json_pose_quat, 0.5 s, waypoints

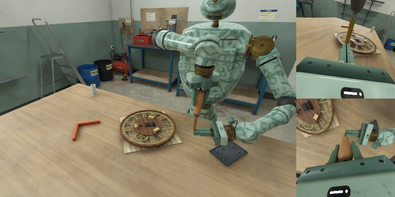R 531 60 260, 0 1 -100, -63 78 1, 35. L 525 68 99, 35 -93 -11, -94 -35 0, 2. Base. Camera 1099 160 578, -75 -45 -49, -51 86 -1
{"right": {"position": [0.531, 0.060, 0.260], "rotation": [0.001, 0.335, -0.942, -0.003], "gripper": 0.035}, "left": {"position": [0.525, 0.068, 0.099], "rotation": [0.381, 0.611, -0.425, 0.549], "gripper": 0.002}, "base": [0.000, 0.000, 0.000]}

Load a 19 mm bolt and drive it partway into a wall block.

{"right": {"position": [0.530, 0.059, 0.258], "rotation": [0.003, 0.020, -1.000, -0.003], "gripper": 0.024}, "left": {"position": [0.525, 0.068, 0.101], "rotation": [0.382, 0.610, -0.423, 0.551], "gripper": 0.000}}
